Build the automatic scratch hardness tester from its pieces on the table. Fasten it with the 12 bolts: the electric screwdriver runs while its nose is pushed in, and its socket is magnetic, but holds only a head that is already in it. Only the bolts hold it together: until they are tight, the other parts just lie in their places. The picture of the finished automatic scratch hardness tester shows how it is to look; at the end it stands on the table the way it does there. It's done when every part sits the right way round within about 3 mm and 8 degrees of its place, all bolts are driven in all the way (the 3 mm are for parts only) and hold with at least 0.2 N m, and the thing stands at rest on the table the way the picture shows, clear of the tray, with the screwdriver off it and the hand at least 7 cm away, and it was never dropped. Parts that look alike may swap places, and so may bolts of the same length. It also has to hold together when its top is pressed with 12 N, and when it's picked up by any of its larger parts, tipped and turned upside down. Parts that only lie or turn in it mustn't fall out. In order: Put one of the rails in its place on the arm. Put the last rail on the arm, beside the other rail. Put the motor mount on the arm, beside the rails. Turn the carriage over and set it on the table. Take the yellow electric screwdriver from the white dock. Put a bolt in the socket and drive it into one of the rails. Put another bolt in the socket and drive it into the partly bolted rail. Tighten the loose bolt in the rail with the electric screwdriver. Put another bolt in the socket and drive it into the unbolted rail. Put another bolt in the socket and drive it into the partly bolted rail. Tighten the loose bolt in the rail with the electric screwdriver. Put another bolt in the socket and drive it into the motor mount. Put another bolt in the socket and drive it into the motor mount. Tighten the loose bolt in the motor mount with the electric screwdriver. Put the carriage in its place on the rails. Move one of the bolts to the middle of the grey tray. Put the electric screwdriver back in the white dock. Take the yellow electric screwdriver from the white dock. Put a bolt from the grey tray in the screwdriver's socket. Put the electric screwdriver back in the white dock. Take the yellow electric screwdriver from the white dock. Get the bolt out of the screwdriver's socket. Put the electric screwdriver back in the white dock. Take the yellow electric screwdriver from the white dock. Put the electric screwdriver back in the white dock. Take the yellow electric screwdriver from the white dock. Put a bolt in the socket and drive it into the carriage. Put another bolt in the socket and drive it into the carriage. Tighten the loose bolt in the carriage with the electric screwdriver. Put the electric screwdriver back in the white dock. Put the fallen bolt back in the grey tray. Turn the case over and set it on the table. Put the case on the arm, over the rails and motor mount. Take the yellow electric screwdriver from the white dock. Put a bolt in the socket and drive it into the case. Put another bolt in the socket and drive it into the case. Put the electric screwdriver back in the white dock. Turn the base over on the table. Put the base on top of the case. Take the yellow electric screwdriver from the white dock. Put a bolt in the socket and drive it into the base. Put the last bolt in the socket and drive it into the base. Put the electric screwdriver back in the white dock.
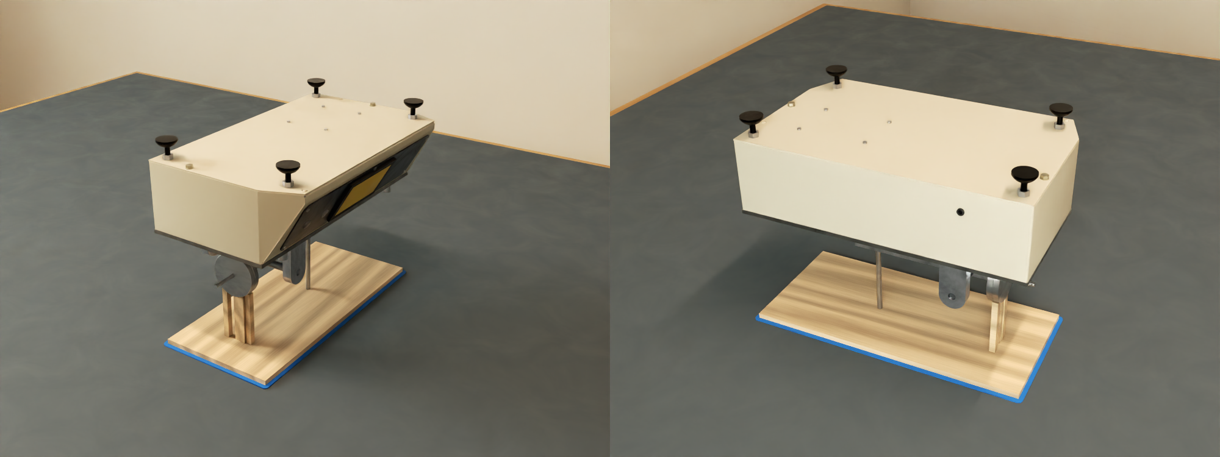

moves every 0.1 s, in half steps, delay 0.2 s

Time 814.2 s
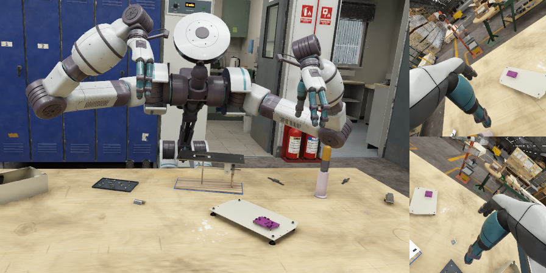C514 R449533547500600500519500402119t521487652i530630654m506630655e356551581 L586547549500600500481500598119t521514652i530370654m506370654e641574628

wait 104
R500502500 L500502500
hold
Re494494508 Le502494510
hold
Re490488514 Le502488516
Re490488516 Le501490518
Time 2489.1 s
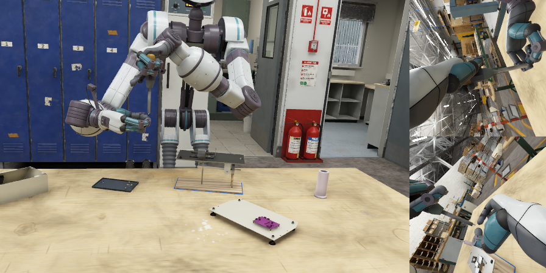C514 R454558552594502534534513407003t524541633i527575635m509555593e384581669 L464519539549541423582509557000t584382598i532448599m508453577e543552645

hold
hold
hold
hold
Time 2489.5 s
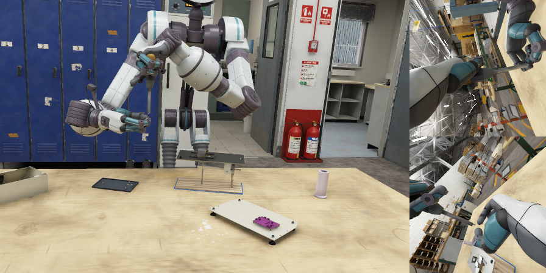C514 R454558552594502534534513407003t524541633i527575635m509555593e384581669 L464519539549541423582509557000t584382598i532448599m508453577e543552645

hold
hold
hold
hold
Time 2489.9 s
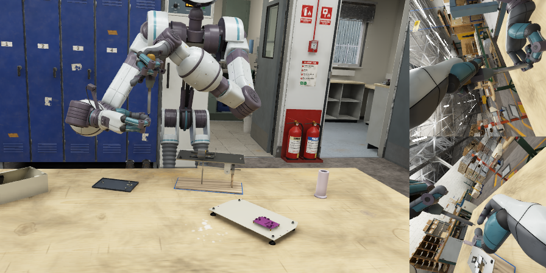C514 R454558552594502534534513407003t524541633i527575635m509555593e384581669 L464519539549541423582509557000t584382598i532448599m508453577e543552645

hold
hold
hold
hold
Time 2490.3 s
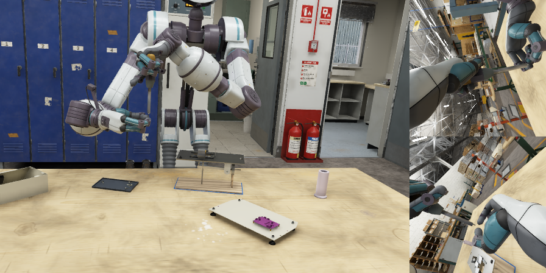C514 R454558552594502534534513407003t524541633i527575635m509555593e384581669 L464519539549541423582509557000t584382598i532448599m508453577e543552645

hold
hold
hold
hold
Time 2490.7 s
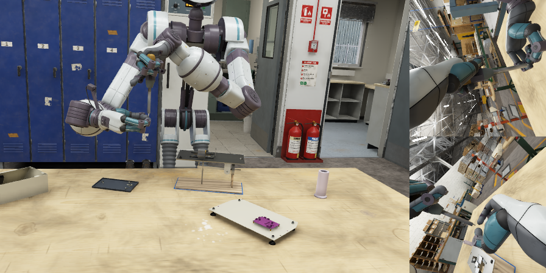C514 R454558552594502534534513407003t524541633i527575635m509555593e384581669 L464519539549541423582509557000t584382598i532448599m508453577e543552645

hold
hold
hold
hold
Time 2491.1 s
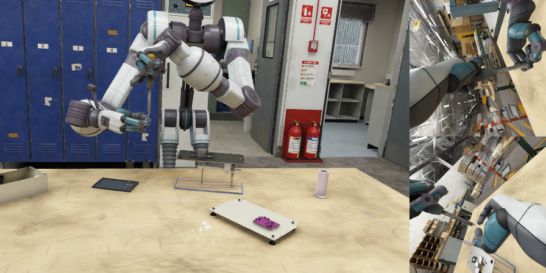C514 R454558552594502534534513407003t524541633i527575635m509555593e384581669 L464519539549541423582509557000t584382598i532448599m508453577e543552645

R498498500
R498496500
R498492498
R496490497502498502500
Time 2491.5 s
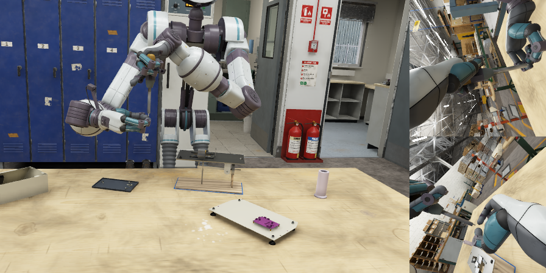C514 R454558552594502534534514407003t524541633i527575635m509555593e384581669 L464519539549541423582509557000t584382598i532448599m508453577e543552645

R496490497
R498490498500500500500
R500492500 Lm499498495
hold
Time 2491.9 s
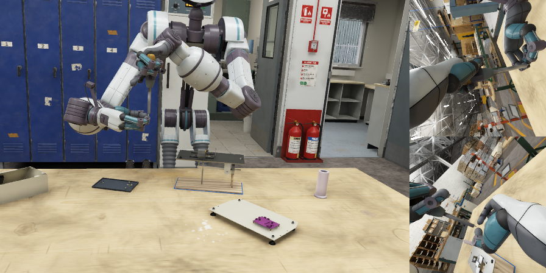C514 R453557552594502535534515407003t524541633i527575635m509555593e383580668 L464519539549541423582509557000t584382598i532448599m508453577e543552645

hold
Lm500498495
Rt500503500i500496500
R502498500t500504500i501495500
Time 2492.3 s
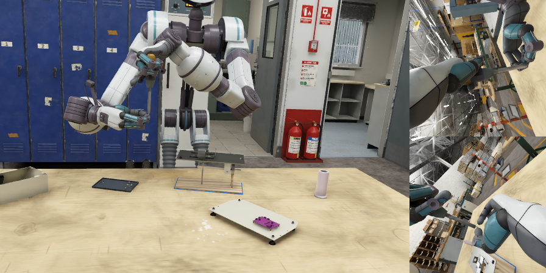C514 R453556552594502535534514407003t524541633i527575635m509555593e383580668 L464519539549541423582509557000t584382598i532448599m507453577e543552645

Rt500504500
Rt500504500i501495500 Li500500494
Rt500503500i500495500
Rt500503500i500495500
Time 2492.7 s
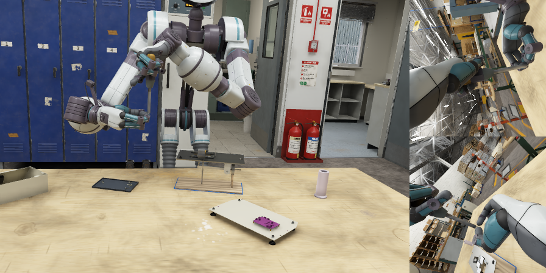C514 R454555552594502535534514407000t524545633i527571635m509555593e383580668 L464519539549541423582509557000t584382598i532448599m507453576e543552645

Rt500504500
Rt500504500i500501500
Rt500500499i500498499
Rt500503498i501494497m500500498
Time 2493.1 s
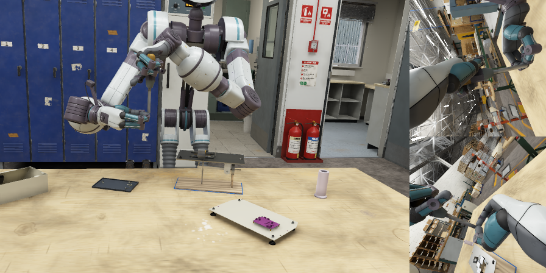C514 R454555552594502535534514407000t524548633i528566636m509555593e383580668 L464519539548542423582509557000t584382598i531448599m507453576e543552645

Rt501506496i502490495m500499496
Rt501509495i502490494 Li500500494
Rt501506497i501493497m500500496
Rt501504498i501496498m500500496
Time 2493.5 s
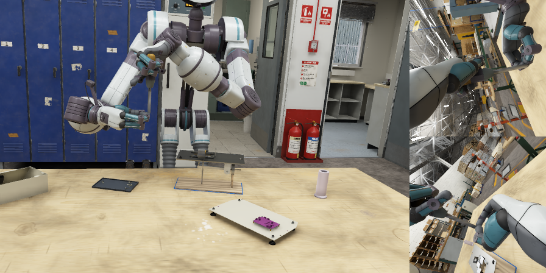C514 R454555552594502535534514407000t524549633i528564635m509554591e383580668 L464519539549542423582509557000t584382598i531448599m507453576e543552645

Rt501503499i501497499m500500496
Rm500500498
hold
Rm500500501
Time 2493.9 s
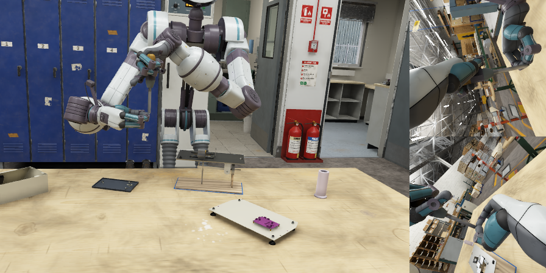C514 R454555552594502535534514407000t524549633i528564635m509554586e383580668 L464519539549541423582509557000t584382598i531449598m507453576e543552645

hold
hold
Rm500500501
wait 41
Li500500494
hold
hold
Lm500498495
hold
hold
hold
